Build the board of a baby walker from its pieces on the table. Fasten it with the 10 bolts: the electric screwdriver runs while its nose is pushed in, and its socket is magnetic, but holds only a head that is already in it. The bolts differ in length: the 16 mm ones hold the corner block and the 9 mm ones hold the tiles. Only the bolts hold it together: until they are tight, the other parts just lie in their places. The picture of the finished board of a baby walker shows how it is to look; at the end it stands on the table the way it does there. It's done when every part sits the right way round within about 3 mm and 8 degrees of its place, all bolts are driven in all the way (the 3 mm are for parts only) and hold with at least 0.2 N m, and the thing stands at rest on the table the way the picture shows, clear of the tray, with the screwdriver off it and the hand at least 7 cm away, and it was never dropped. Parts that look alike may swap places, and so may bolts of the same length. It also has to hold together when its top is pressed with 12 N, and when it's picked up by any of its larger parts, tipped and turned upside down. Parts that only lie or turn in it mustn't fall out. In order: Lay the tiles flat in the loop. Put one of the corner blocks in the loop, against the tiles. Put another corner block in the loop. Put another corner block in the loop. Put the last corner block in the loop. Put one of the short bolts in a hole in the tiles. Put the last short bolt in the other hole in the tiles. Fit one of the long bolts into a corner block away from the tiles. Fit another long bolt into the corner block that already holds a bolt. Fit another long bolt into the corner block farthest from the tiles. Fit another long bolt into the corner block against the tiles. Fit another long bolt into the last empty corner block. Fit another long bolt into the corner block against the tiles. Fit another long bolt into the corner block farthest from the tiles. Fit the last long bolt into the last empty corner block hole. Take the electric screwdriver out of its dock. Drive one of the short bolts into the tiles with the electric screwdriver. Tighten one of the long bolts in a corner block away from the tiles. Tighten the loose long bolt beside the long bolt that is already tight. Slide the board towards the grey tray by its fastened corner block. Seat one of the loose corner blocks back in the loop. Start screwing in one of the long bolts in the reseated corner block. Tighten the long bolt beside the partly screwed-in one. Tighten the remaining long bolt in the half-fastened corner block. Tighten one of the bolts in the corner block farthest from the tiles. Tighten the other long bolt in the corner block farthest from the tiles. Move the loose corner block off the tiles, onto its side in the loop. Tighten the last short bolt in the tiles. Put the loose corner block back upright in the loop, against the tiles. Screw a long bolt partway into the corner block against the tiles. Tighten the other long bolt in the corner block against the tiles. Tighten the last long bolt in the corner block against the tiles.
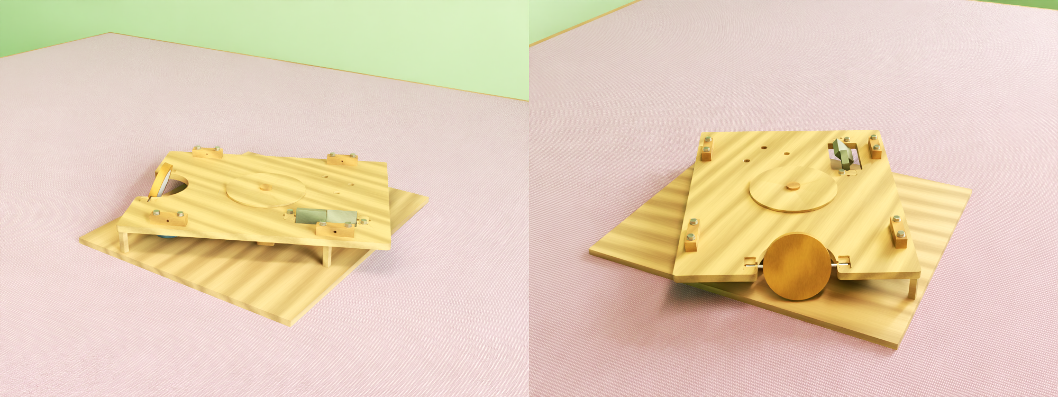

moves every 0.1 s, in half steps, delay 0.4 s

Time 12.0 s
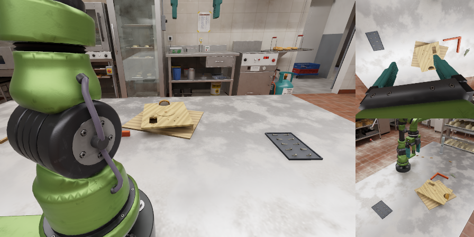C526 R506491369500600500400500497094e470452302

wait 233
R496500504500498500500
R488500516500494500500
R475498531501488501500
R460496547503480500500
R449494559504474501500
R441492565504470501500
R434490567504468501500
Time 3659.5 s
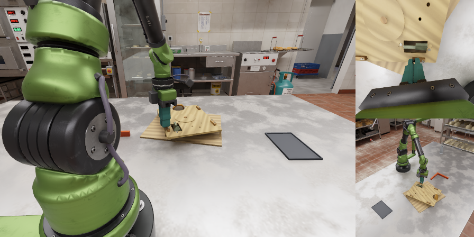C526 R483570374500600499545499411005e470458321

R499502504501574501500
R502502504501578501500
R502502504500578500500
R502502504500578500500
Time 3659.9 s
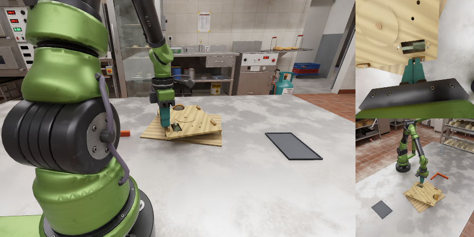C526 R483570375500600499524499403005e470458322

R502502504501578499500
R503502503500578500500
R504502501500578500500
R504502501500578500500
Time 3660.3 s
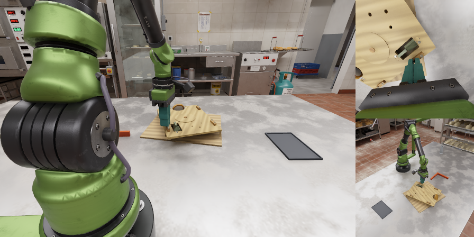C526 R483570376500600499468499405005e468458323

R504502501499578499500
R503502500499580499500
R503502500500580500500e479504508
R504502498500578500500
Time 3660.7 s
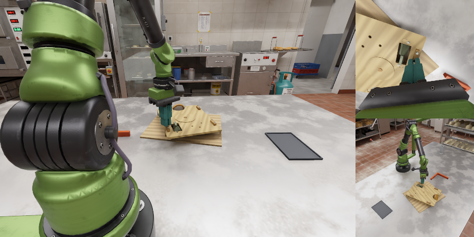C526 R484570376500600500421500438005e465458324

R504502498500578500500
R504502498500578500500
R504502498500578500500
R503502497500578500500
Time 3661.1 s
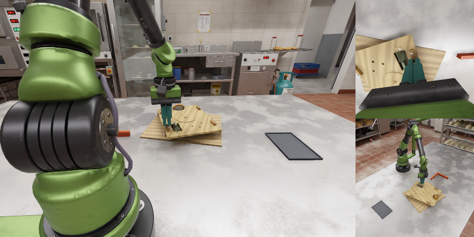C526 R485570377500600500400500492005e462459325

R503502497500578500500
R503502497500578500500
R501502496499578499500
R501502496500578500500
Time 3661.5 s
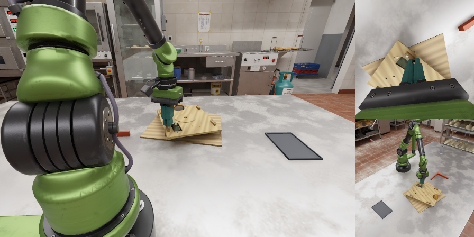C526 R486570376500600500412500548005e458460326

R501502496500578500500e472510510
R501502496500580500500
R500502497500572500500
R500502497500556500500
